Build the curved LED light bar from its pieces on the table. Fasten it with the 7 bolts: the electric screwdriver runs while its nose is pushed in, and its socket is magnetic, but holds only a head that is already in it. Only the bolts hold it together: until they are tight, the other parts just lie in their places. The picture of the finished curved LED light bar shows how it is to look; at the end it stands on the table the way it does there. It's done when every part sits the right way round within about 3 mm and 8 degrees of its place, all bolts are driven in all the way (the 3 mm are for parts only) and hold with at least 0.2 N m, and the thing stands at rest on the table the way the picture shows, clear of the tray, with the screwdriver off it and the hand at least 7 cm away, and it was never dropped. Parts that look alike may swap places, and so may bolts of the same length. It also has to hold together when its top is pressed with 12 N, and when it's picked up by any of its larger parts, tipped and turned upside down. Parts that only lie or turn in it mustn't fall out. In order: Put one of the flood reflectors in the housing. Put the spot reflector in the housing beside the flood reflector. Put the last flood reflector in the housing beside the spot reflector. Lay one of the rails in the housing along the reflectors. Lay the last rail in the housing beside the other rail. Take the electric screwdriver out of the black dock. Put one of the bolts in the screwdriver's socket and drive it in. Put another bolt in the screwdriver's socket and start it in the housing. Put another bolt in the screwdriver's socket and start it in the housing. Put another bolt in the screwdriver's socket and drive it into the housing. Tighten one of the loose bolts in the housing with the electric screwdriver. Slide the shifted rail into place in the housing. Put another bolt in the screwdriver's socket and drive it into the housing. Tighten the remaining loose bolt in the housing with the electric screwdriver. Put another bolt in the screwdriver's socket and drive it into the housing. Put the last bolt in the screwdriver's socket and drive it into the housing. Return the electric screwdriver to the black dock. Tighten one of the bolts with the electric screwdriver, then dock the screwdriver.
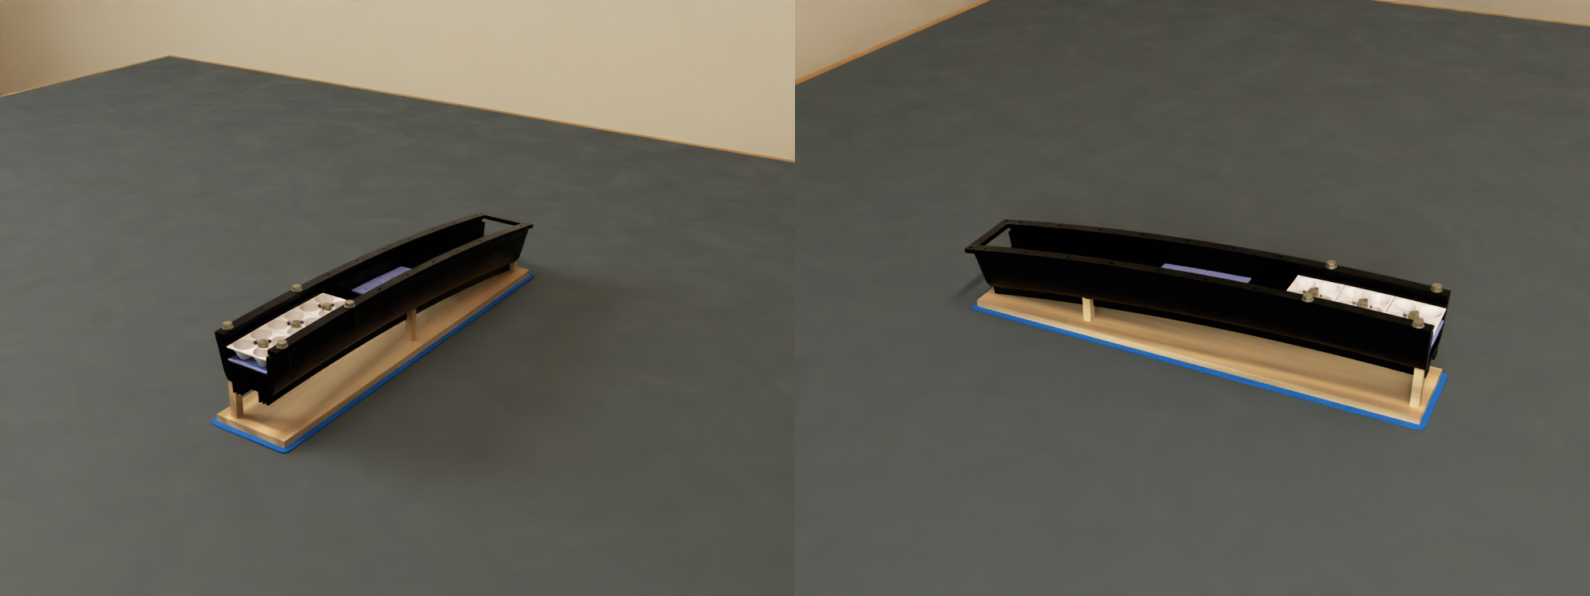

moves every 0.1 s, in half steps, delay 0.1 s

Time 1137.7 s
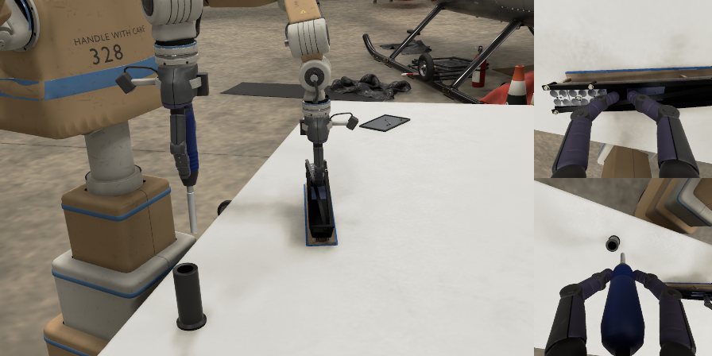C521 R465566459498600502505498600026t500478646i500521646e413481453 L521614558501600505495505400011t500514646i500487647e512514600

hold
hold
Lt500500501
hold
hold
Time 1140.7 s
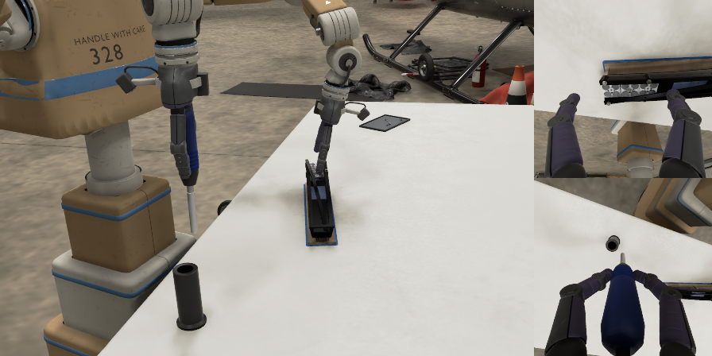C521 R465566460498600502505498600026t500478646i500521646e413481453 L523611579475597502496501400126t500574646i500426647e516513619

hold
hold
hold
hold
hold
hold
hold
L497498501
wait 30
L499500502500502500500
L499502502
L497502501
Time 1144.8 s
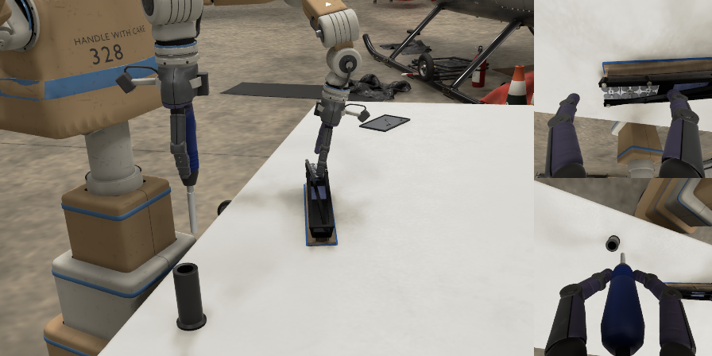C521 R465566460498600502505498600026t500478646i500521646e413481453 L523611579475597502495501400126t500575646i500426647e516513619

L497502501
L497502503
L497502503
L497502501
L499502502
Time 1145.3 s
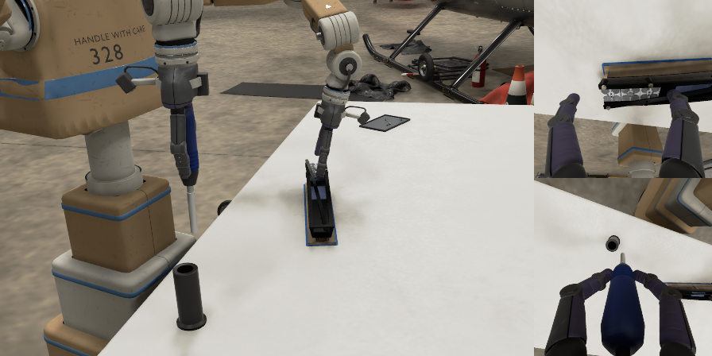C521 R465566460498600502505498600026t500478646i500521646e413481453 L523612579475597502495501400126t500575646i500426647e516514618

L499502502
L499502502
L497502501
hold
L497500501
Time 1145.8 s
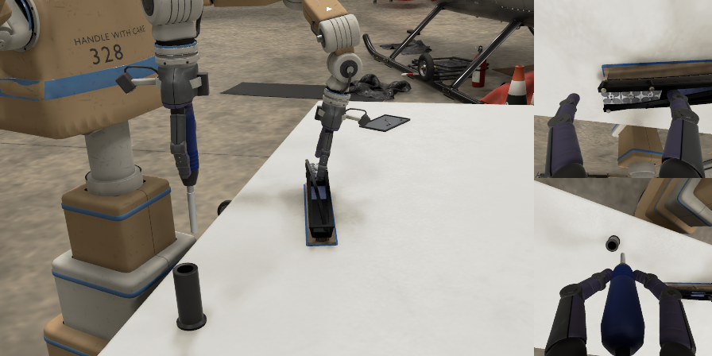C521 R465566460498600502505498600026t500478646i500521646e413481453 L523614579475597502495501400126t500575646i500426647e516515618

L497502501
hold
L497500501
L495500502
L495502502
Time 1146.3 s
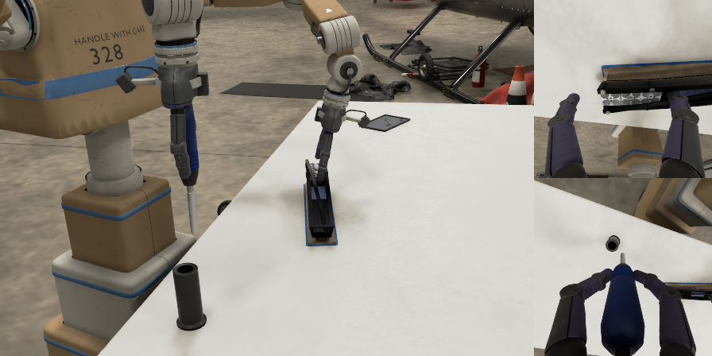C521 R465566460498600502505498600026t500478646i500521646e413481453 L523615579475597502495501400126t500575646i500426647e516516618

hold
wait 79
L496498500
L495498502
L495496502
hold
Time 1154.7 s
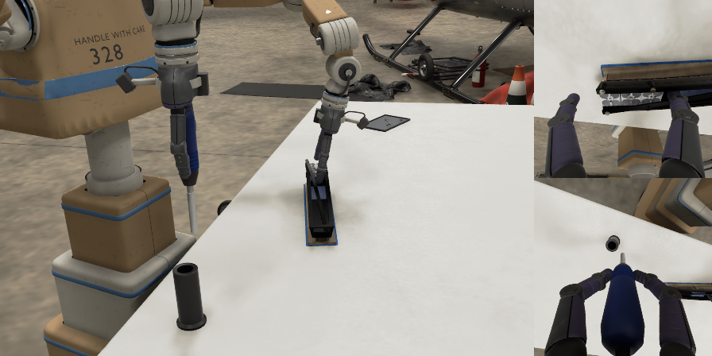C521 R465566460498600502505498600026t500478646i500521646e413481453 L522615579475597502495501400126t500575646i500426647e516516618

hold
L495496502
hold
hold
L497496503
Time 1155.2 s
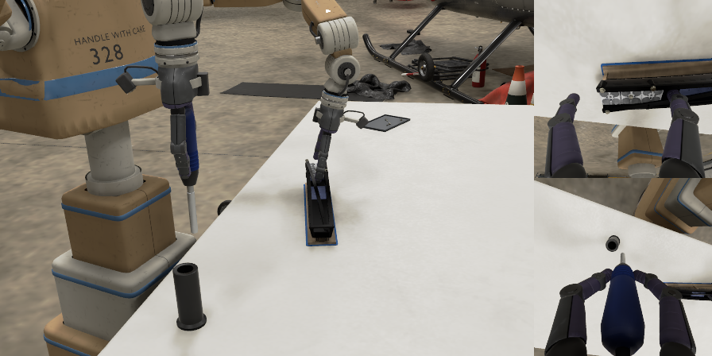C521 R465566460498600502505498600026t500478646i500521646e413481453 L522615579475597502495501400126t500575646i500426647e516516618

hold
L495496502
L495496502
Lt500500499
L496494500
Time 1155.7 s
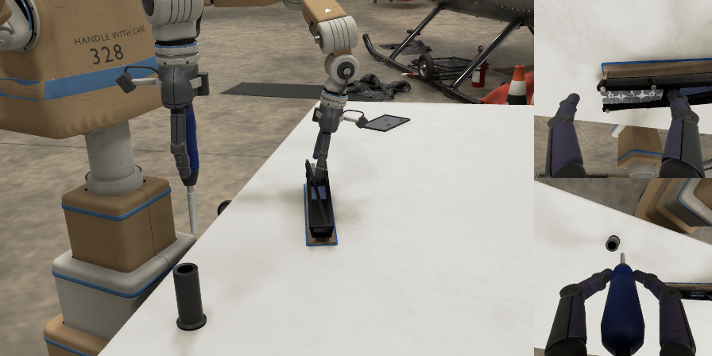C521 R465566460498600502505498600026t500478646i500521646e413481453 L522615579475597502495501400126t500575646i500426647e516516619

hold
hold
L495496502
hold
L493496501t500500501
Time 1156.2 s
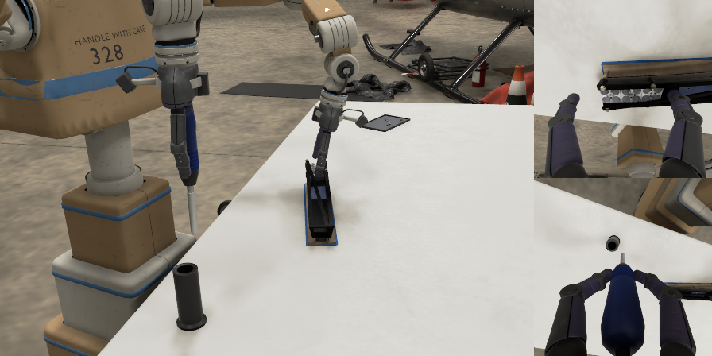C521 R465566460498600502505498600026t500478646i500521646e413481453 L522614579475597502495501400126t500574645i500426647e516515619

hold
L497498501500500500500
hold
L496498500500502500500t500501500
hold
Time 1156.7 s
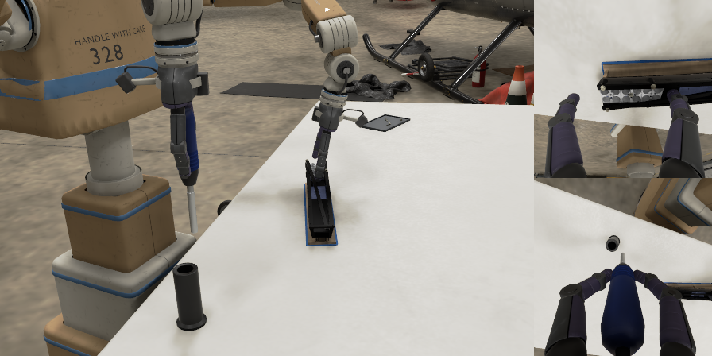C521 R465566460498600502505498600026t500478646i500521646e413481453 L522614579475597502496501400126t500574646i500426647e516515619

hold
Lt500500499
hold
hold
hold
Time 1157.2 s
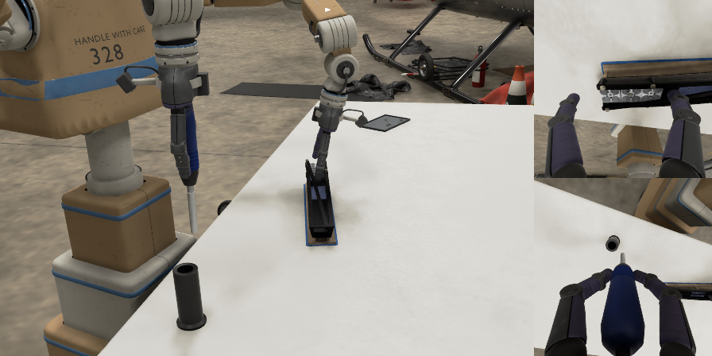C521 R465566460498600502505498600026t500478646i500521646e413481453 L522614579475597502496501400126t500575646i500426647e516515619

hold
hold
hold
hold
hold
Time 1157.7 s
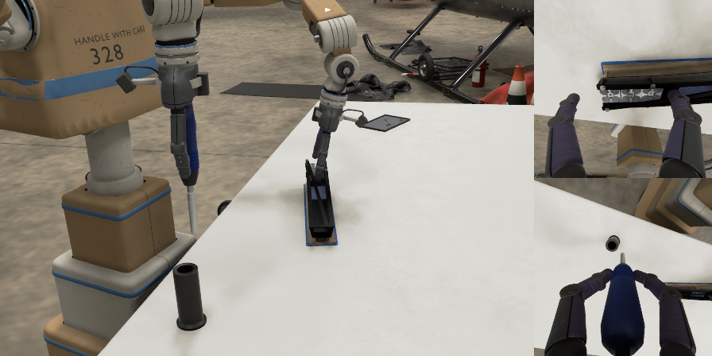C521 R465566460498600502505498600026t500478646i500521646e413481453 L522614579475597502496501400126t500575646i500426647e516515619

hold
Lt500500501
hold
hold
hold
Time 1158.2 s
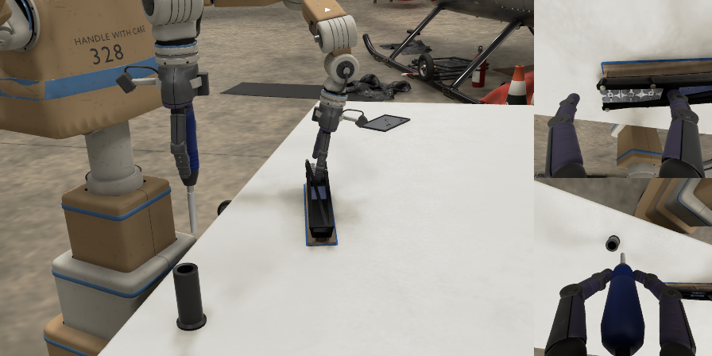C521 R465566460498600502505498600026t500478646i500521646e413481453 L522614579475597502496501400126t500575646i500426647e516515619

hold
hold
Lt500500499
hold
hold
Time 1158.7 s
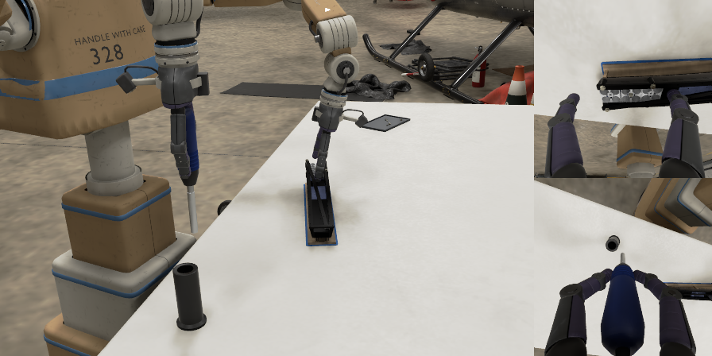C521 R465566460498600502505498600026t500478646i500521646e413481453 L522614579475597502496501400126t500574646i500426647e516515619

hold
hold
hold
hold
hold
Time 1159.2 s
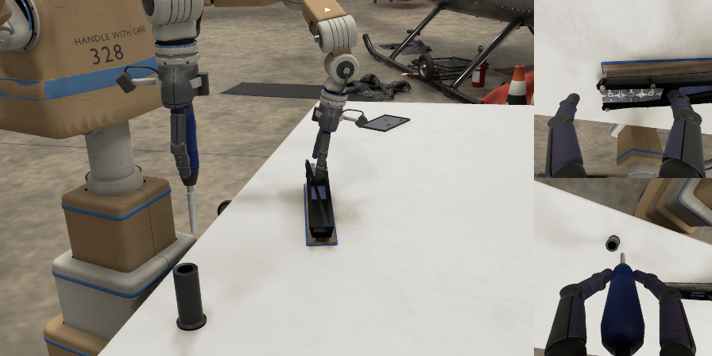C521 R465566460498600502505498600026t500478646i500521646e413481453 L522614579475597502496501400126t500574646i500426647e516515619

hold
hold
hold
hold
Lt500500501
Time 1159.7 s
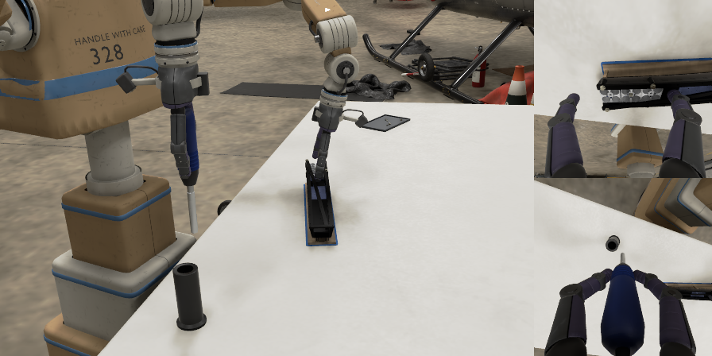C521 R465566460498600502505498600026t500478646i500521646e413481453 L522614579475597502496501400126t500574646i500426647e516515619

hold
hold
hold
hold
hold
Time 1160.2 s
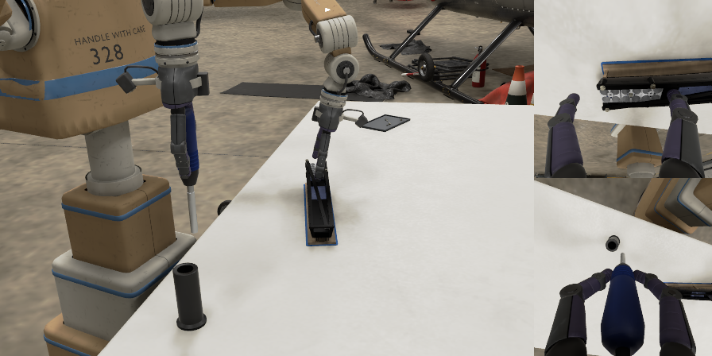C521 R465566460498600502505498600026t500478646i500521646e413481453 L522614579475597502496501400126t500574647i500426647e516515619

hold
Lt500501499
hold
hold
hold
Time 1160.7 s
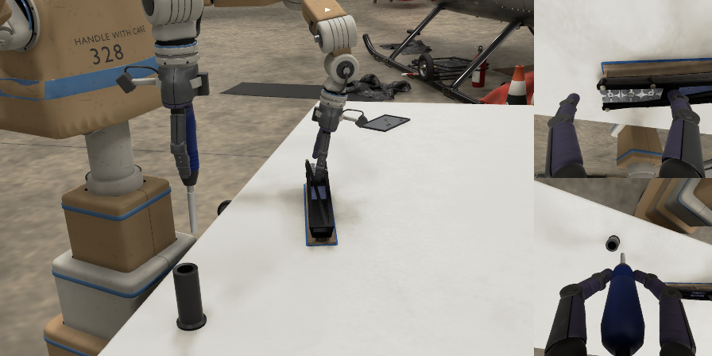C521 R465566460498600502505498600026t500478646i500521646e413481453 L522614579475597502496501400126t500575646i500426647e516515619

hold
hold
Lt500499500
hold
hold
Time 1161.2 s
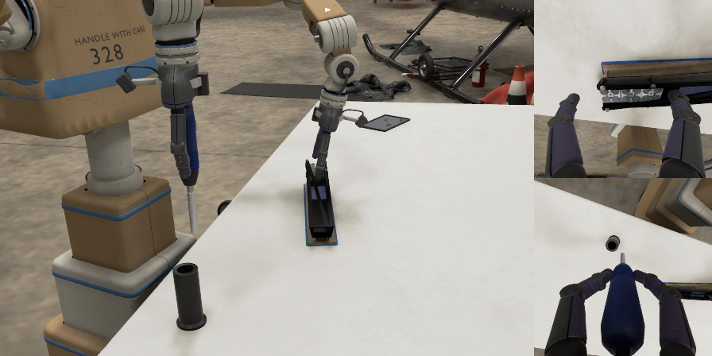C521 R465566460498600502505498600026t500478646i500521646e413481453 L522614579475597502496501400126t500575646i500426647e516515619

hold
hold
hold
Lt500501500
hold
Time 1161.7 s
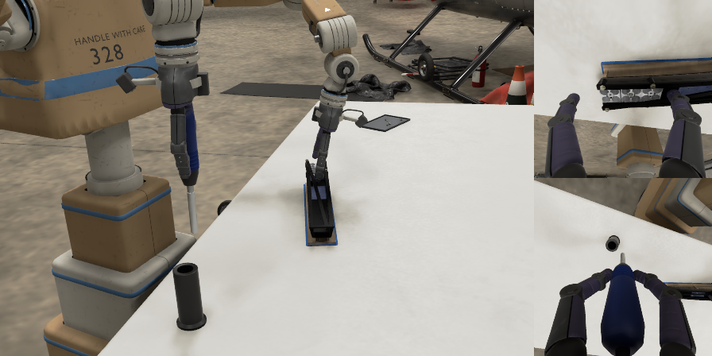C521 R465566460498600502505498600026t500478646i500521646e413481453 L522614579475597502496501400126t500574646i500426647e516515619

Lt500500501
Lt500499501
hold
Lt500499500
hold
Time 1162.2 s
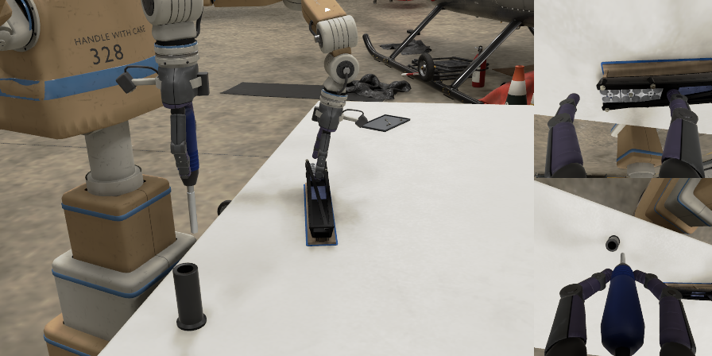C521 R465566460498600502505498600026t500478646i500521646e413481453 L522614579475597502496501400126t500574647i500426647e516515619

hold
hold
Lt500501500
hold
Lt500501499
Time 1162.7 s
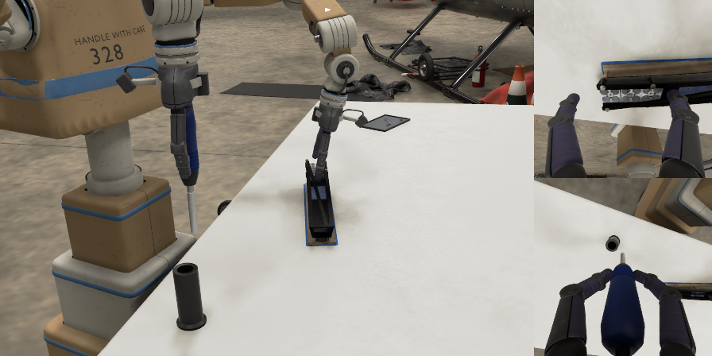C521 R465566460498600502505498600026t500478646i500521646e413481453 L522614579475597502496501400126t500574646i500426647e516515619

hold
hold
hold
hold
hold
